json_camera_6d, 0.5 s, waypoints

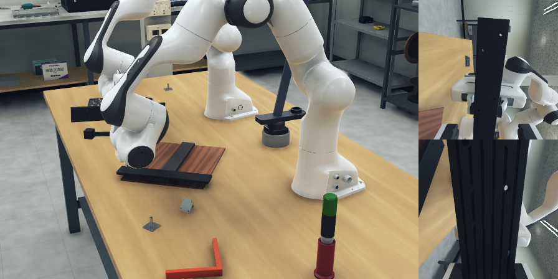R -269 -92 1757, 36 41 -84, 9 -91 -41, 47. L -281 -54 1655, -37 -36 86, -1 -92 -39, 62. Camera 789, -1 -92 -39
{"right": {"position": [-0.269, -0.092, 1.757], "rotation": [0.931, -0.075, 0.358, 0.085, -0.907, -0.412], "gripper": 0.047}, "left": {"position": [-0.281, -0.054, 1.655], "rotation": [-0.928, 0.152, -0.340, -0.009, -0.921, -0.388], "gripper": 0.062}}

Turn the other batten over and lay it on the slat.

{"right": {"position": [-0.269, -0.085, 1.735], "rotation": [0.926, -0.153, 0.347, -0.007, -0.922, -0.388], "gripper": 0.037}, "left": {"position": [-0.281, -0.054, 1.655], "rotation": [-0.928, 0.152, -0.340, -0.008, -0.921, -0.389], "gripper": 0.062}}
